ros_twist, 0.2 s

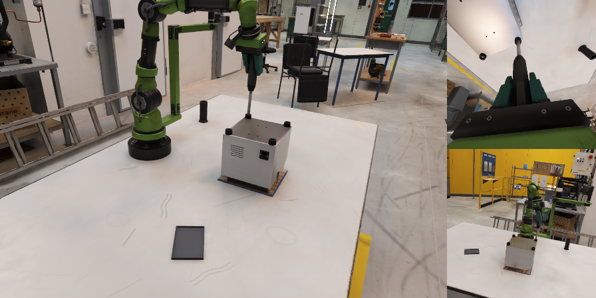R 363 145 354, 6 35 -93, -99 17 0, 33. Camera 752 -830 563, -40 80 -45, 88 47 5

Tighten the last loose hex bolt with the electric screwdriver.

twist: {linear: {x: 0.000, y: -0.003, z: -0.010}, angular: {x: 0.00, y: 0.00, z: 0.00}}
gripper: {position: 0.000}
